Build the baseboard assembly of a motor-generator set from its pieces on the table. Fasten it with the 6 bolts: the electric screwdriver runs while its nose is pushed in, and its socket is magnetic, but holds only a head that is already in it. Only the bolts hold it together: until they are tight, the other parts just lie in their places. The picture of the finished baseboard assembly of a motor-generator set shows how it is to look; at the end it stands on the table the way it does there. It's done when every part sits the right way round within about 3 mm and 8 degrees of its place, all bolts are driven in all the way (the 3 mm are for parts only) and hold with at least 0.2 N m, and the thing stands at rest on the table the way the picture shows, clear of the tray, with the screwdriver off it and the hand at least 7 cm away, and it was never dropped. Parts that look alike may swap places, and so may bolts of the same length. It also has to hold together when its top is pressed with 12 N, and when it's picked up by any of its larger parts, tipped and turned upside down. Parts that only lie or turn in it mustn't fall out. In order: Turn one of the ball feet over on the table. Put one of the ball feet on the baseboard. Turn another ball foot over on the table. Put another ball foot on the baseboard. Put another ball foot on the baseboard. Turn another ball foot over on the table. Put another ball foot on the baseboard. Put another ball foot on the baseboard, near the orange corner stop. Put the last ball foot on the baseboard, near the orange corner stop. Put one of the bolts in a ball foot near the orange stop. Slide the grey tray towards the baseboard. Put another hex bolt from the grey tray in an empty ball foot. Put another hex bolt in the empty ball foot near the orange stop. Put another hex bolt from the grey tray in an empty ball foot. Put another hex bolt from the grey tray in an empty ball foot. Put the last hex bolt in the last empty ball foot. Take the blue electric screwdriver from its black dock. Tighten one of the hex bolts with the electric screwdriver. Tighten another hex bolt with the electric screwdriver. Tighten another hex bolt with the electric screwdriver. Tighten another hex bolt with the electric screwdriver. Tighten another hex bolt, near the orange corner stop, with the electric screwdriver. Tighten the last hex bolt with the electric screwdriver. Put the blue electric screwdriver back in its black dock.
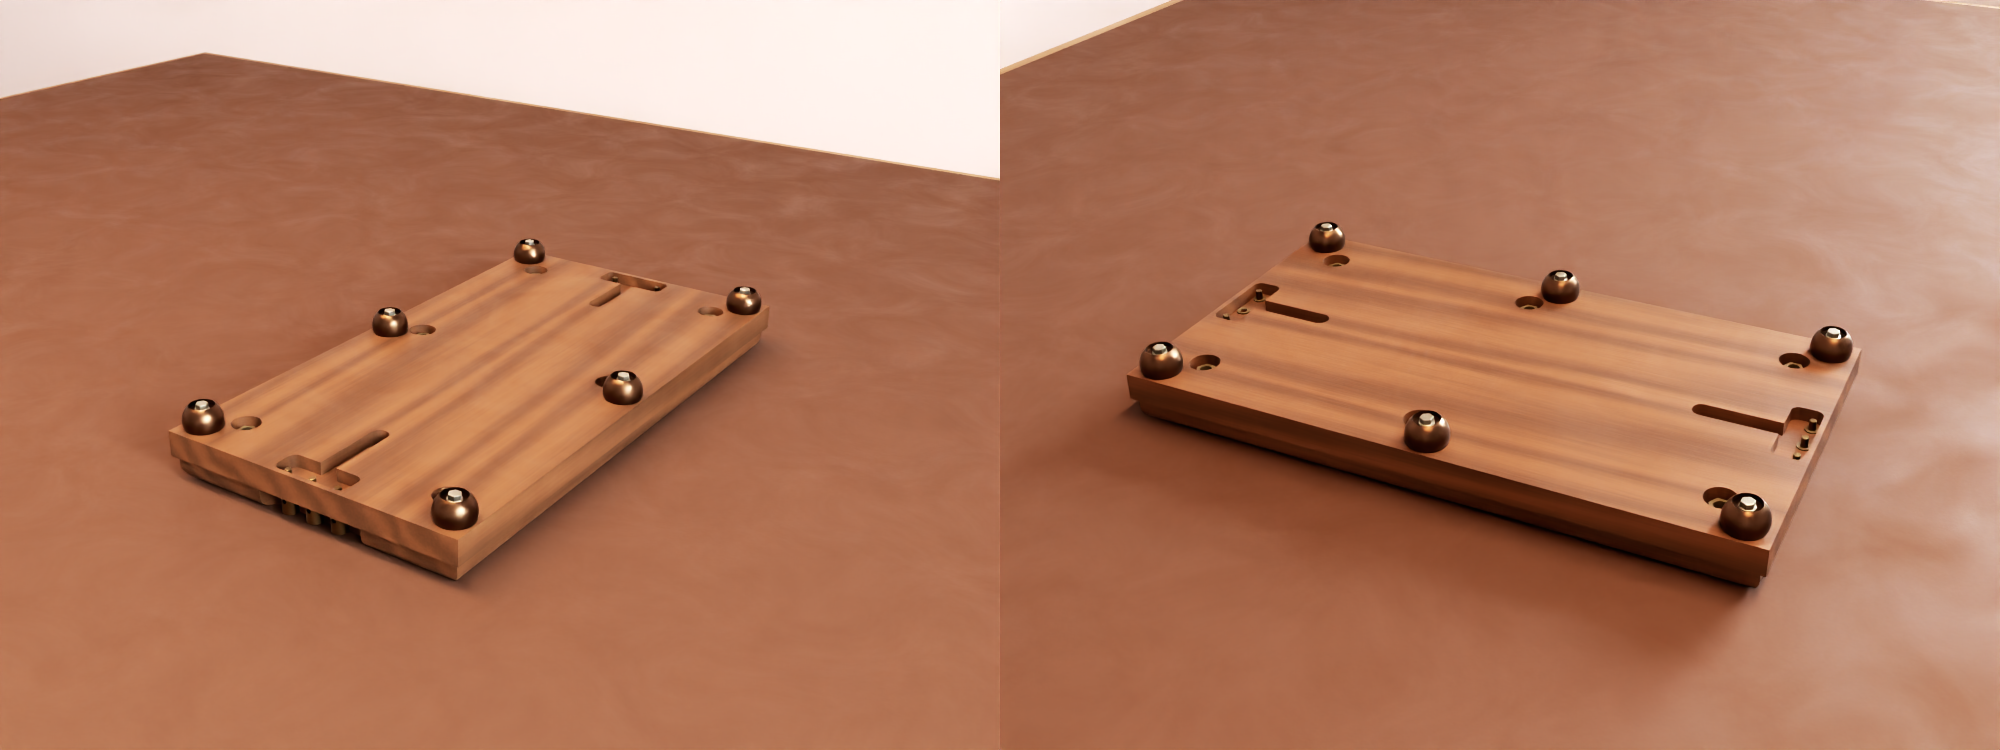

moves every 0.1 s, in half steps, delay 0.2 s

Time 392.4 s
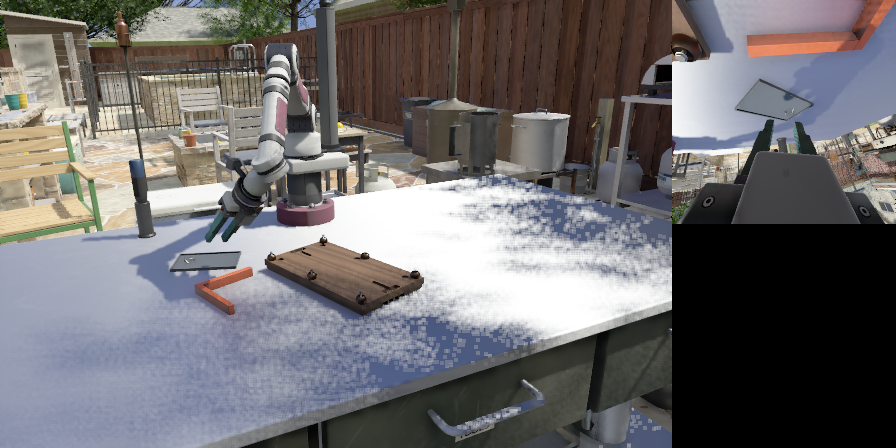C518 R428595516441568544429483432029

R473544514520494501500
R489538507507498501504
R496522502
R500508500
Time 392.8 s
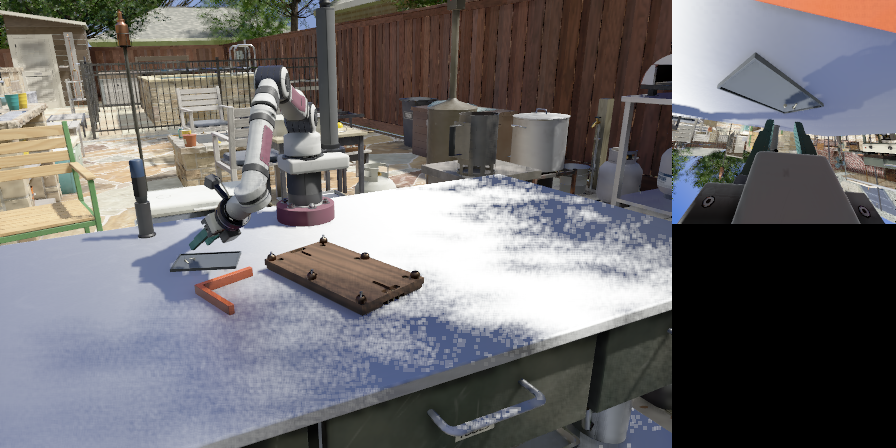C518 R420602521439558554433499425029

hold
R500500500500498500497
hold
R500500500500500500500
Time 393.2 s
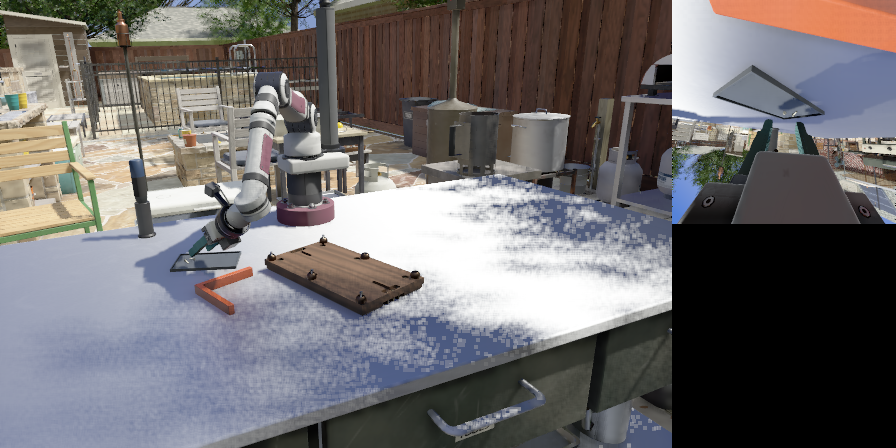C518 R420604521439558554434499425033

hold
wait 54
R497500503500500500485
R490504510500498500500
R483508517500494500500
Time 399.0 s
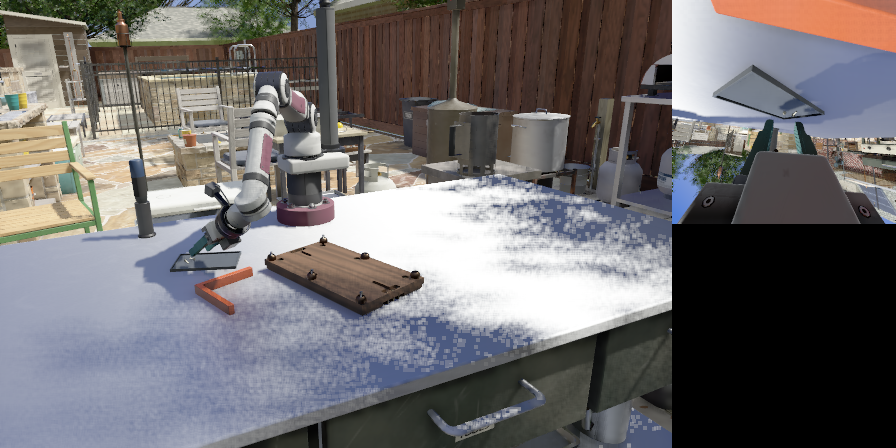C518 R420604522439558554434499425030

R476512524500492500500
R476512524500494500500
R483514517500496500500
R492514509
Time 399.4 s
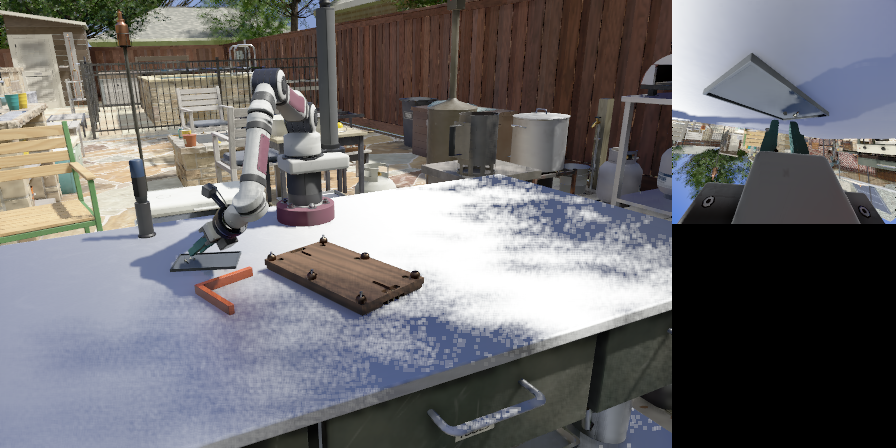C518 R416606526436558551437499422015

R496510502
R497504500
R499504502
R499504502
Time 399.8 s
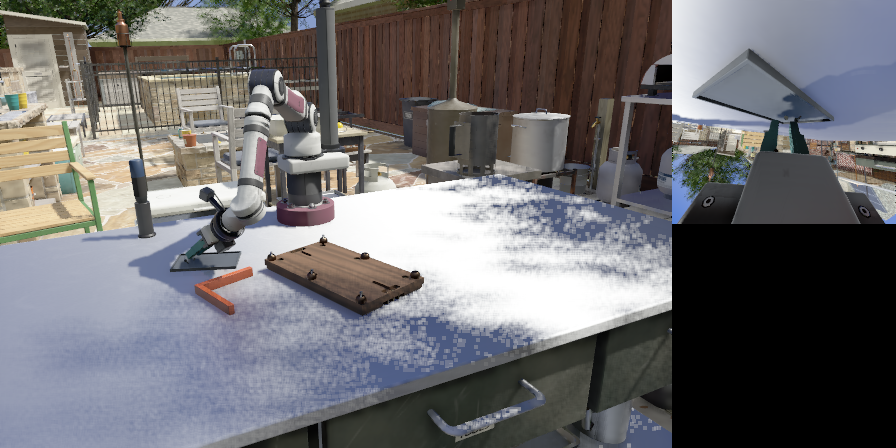C518 R414608527436558550438499422015

R499504502
hold
hold
R500500500500500500495
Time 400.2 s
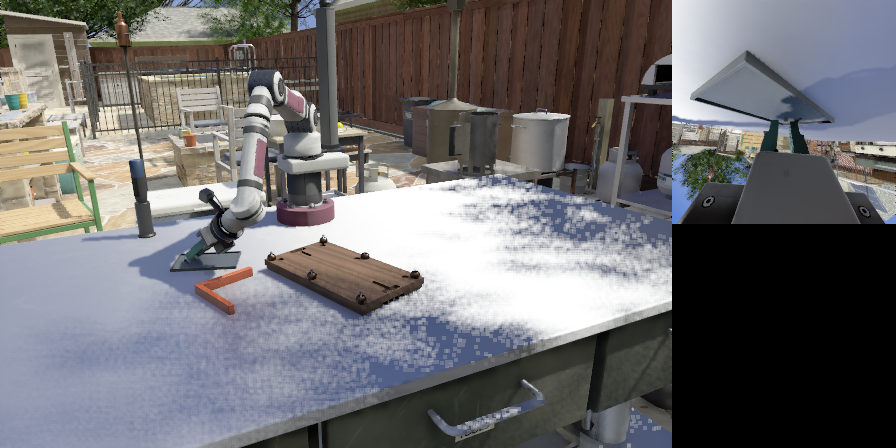C518 R414608527436558550438499422015

hold
hold
hold
hold
R500502500
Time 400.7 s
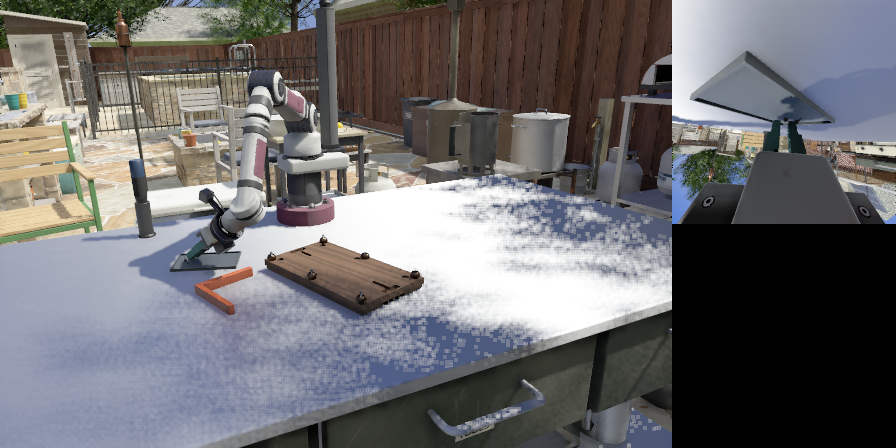C518 R414608527436558550438499422010

R500506500
R500508500
R500506500
R500504500
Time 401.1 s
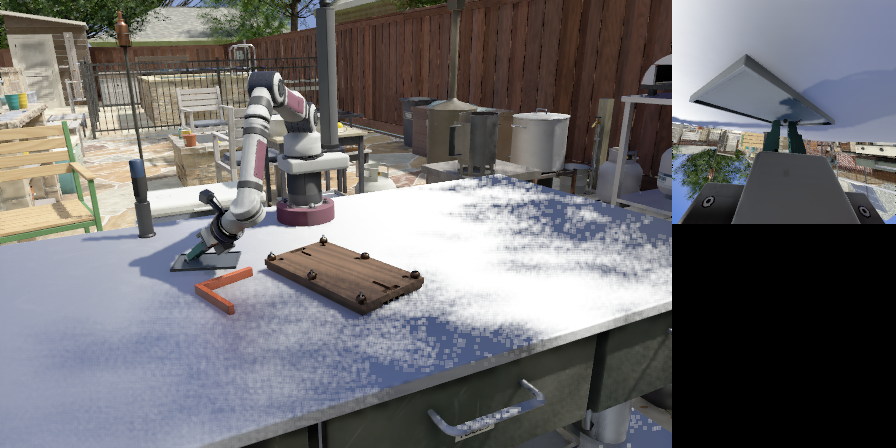C518 R414609527436558550438499422010

R500502500500500500490
hold
hold
hold
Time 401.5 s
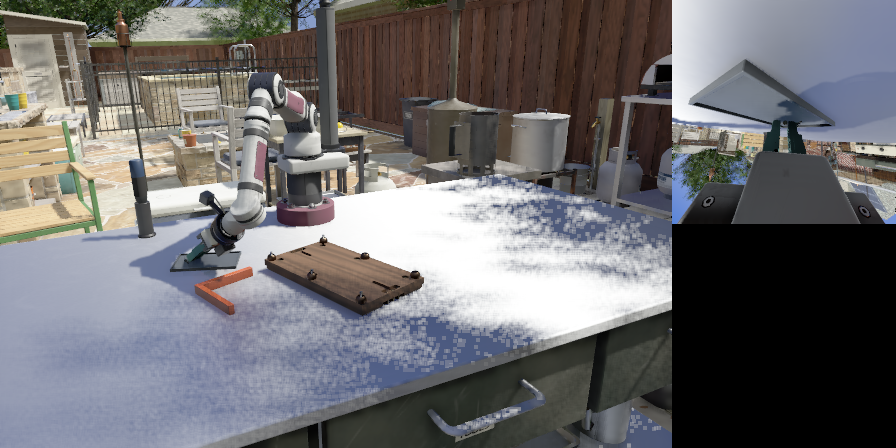C518 R414610527436558551438499422009

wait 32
R498490499
R498474499
R504444498498500499500
R513420497497498497500
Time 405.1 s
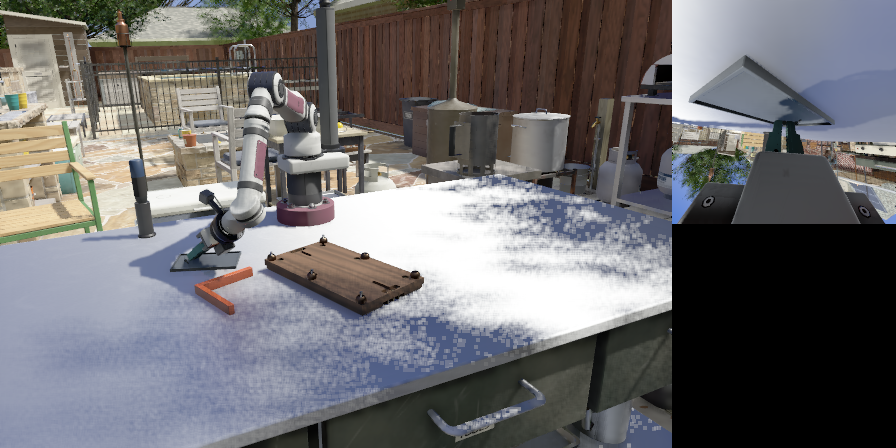C518 R414607527436558550438499422006

R542426490488494490500
R578450483479490481500
R604474476471486472500
R615488475469482465500
